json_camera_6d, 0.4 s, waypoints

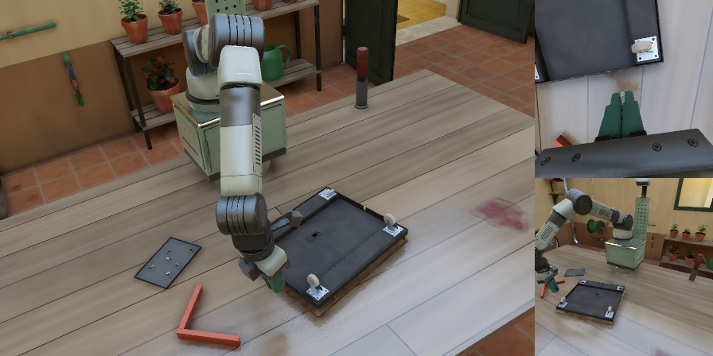R 16 213 1040, 27 67 69, 68 38 -63, 6. Camera 869, -9 -81 -58
{"arm": {"position": [0.016, 0.213, 1.040], "rotation": [0.682, -0.638, 0.357, 0.681, 0.376, -0.629], "gripper": 0.006}}

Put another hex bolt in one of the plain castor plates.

{"arm": {"position": [0.082, 0.236, 1.026], "rotation": [0.625, -0.754, 0.202, 0.672, 0.388, -0.630], "gripper": 0.000}}
